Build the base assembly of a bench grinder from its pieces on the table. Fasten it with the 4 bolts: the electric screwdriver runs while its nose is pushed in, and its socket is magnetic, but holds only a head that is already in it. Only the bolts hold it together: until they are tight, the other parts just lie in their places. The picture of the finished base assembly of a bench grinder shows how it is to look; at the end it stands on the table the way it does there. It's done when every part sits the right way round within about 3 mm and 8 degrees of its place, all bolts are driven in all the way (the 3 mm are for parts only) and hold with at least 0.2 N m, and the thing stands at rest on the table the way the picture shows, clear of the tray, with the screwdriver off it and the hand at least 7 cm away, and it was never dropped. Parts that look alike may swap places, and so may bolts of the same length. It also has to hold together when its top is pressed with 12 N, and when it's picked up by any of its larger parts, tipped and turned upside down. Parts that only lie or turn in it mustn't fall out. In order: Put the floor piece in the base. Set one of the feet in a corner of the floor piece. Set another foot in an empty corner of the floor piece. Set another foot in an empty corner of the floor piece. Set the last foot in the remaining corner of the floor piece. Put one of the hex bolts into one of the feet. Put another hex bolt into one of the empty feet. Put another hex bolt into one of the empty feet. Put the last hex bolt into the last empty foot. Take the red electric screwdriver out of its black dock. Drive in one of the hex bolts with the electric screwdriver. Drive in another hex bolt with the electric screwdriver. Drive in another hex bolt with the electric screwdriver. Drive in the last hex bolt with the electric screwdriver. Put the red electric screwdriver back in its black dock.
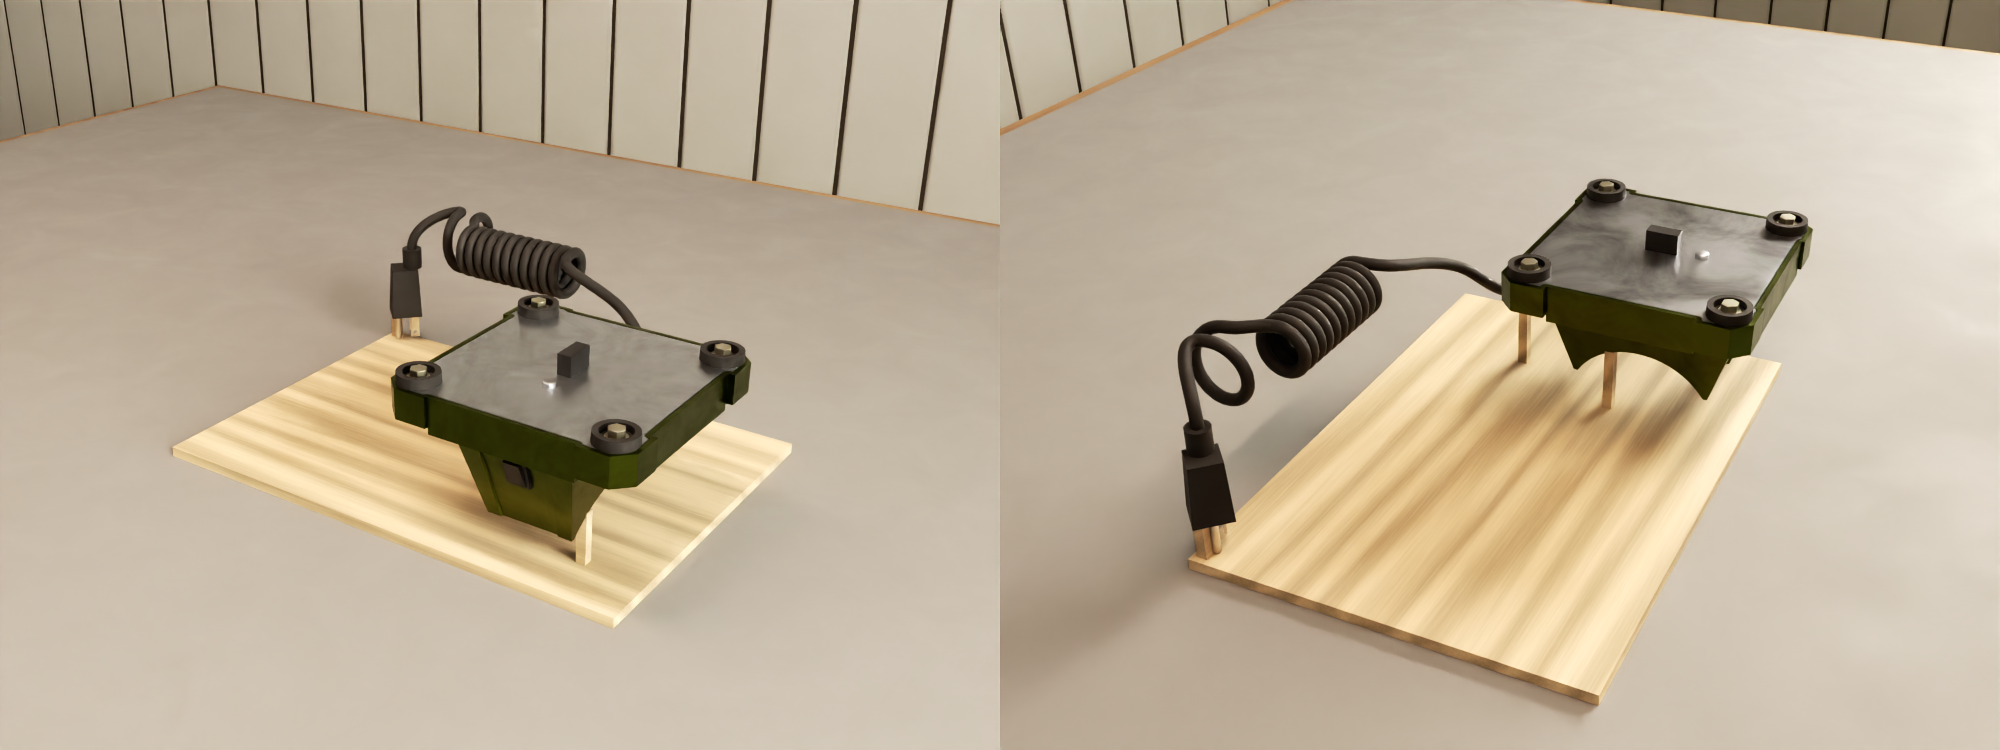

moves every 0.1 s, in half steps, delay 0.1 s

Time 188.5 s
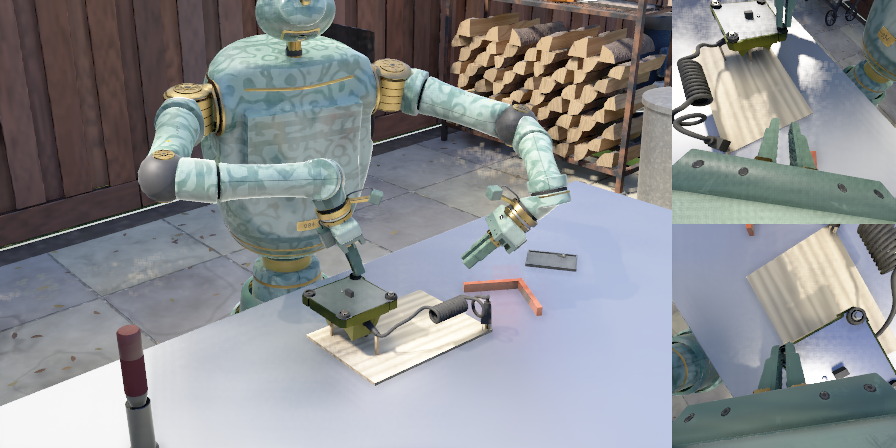C524 R510687623530595511537499407007e421630605 L565689633427569499500502600015e600638703

hold
hold
hold
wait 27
R499504502500500500514
R499504502500500500507
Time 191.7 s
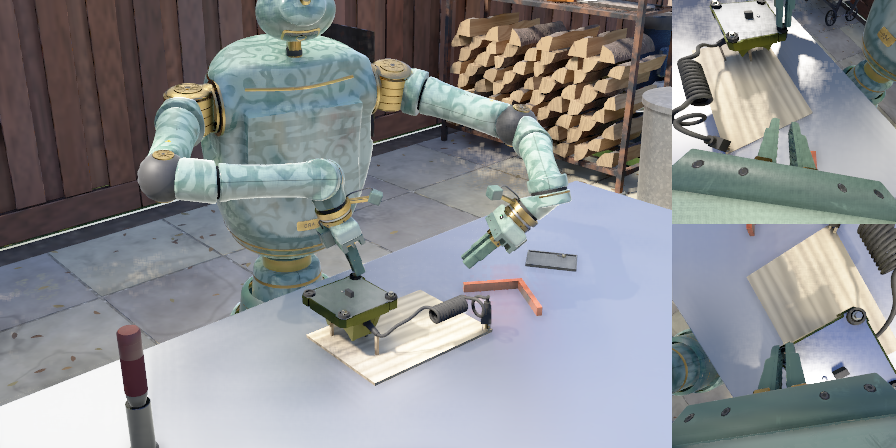C524 R510687623530595512537499407020e420630605 L565688633427569499500502600015e600638703

hold
hold
hold
R500492500 L501500503
R499484502 L502500504496504499500
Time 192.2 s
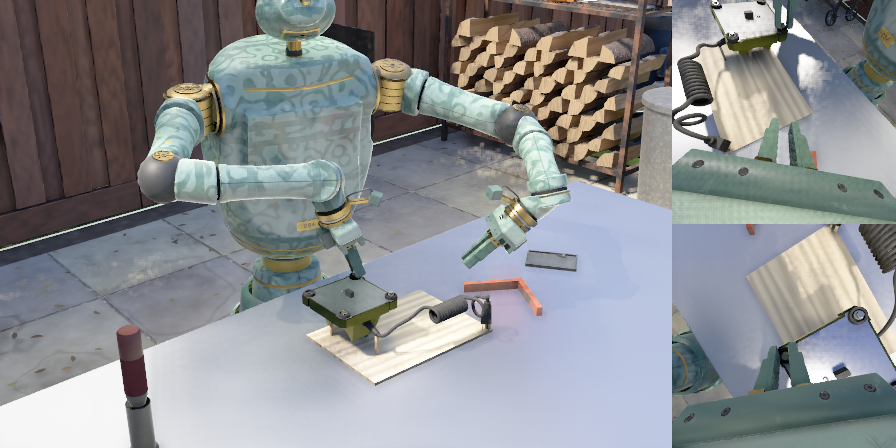C524 R510687623530595512537499407014e421630605 L565689634427569499500502600015e600638703

R499472502 L505500506491508499500
R500462500 L510502510488512496500
R500456500 L513504513483518493500
R500454500 L516504516478522492500
R499460502 L519504518477524491500
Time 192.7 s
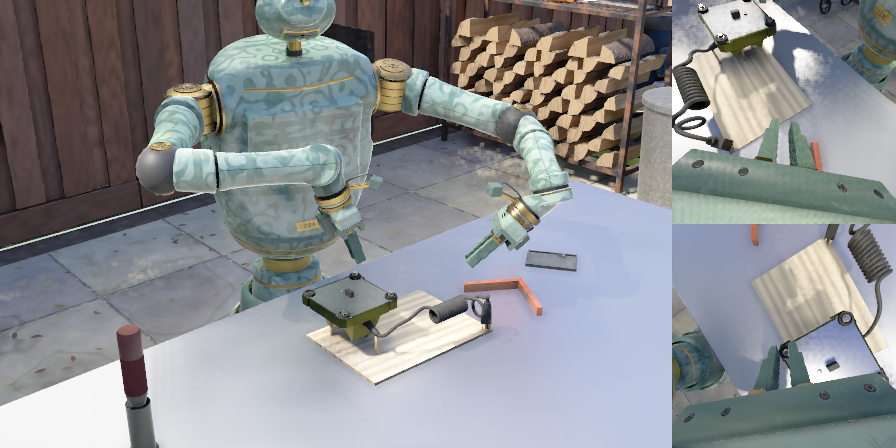C524 R510678623530595511537499407014e420624604 L569690636430571499513515598015e601639706

R501466503 L521506522477526491500
R501474503 L520504521476528493500
R499482502 L521504522476528493500
R499490502 L521504522475528490500
L521504522475528490500
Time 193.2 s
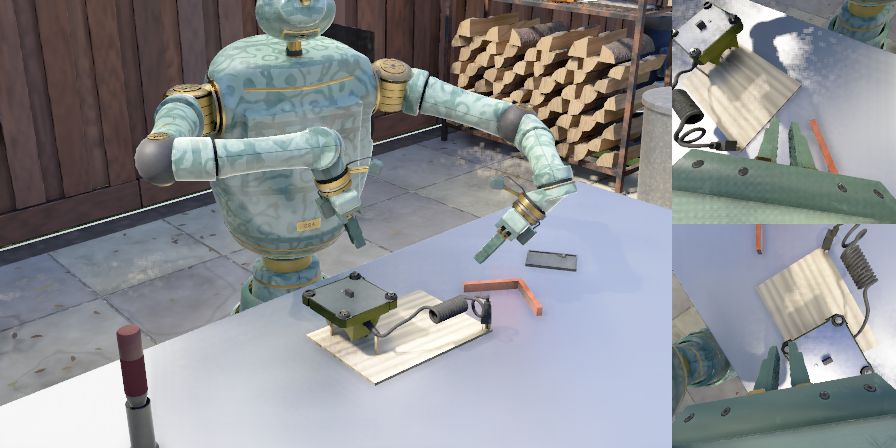C524 R510672623530595511537499407014e420621604 L575691641435576499539534585015e603639711

R500498500 L521504522477528491500
L522506520480530491500
L522506518480530491500
L521506519478530492500
L520504521478530492500
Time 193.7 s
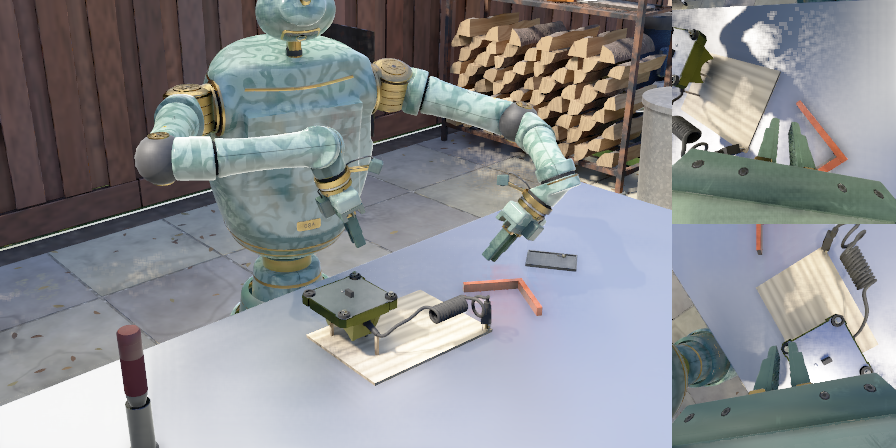C524 R510672623530595512537499407014e420621604 L582693645441581499563546563015e604640716

L522504520480530491500
L521504519480530491500
L521504519480530491500
L521504519480532491500
L522504520481532492500
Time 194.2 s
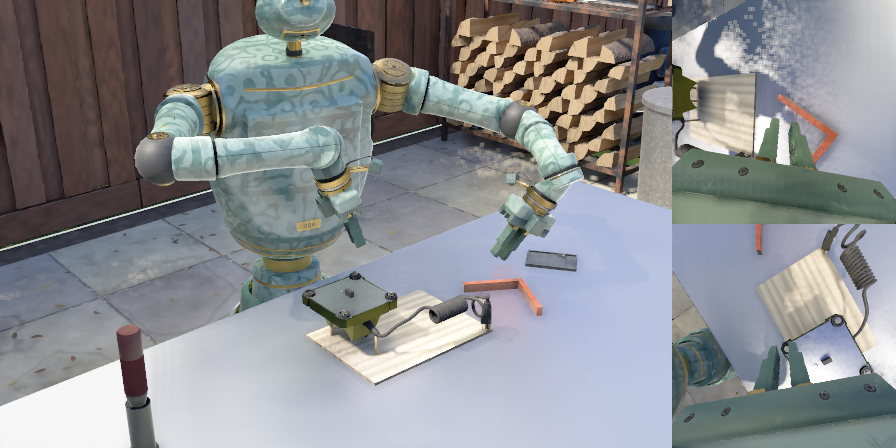C524 R510672623530595512537499407014e420621604 L588694649448585499581550532015e605640721

L522506520482532490500
L521506519482532490504
L520506521484532491500
L520504521483532493500
L520504521484534491497
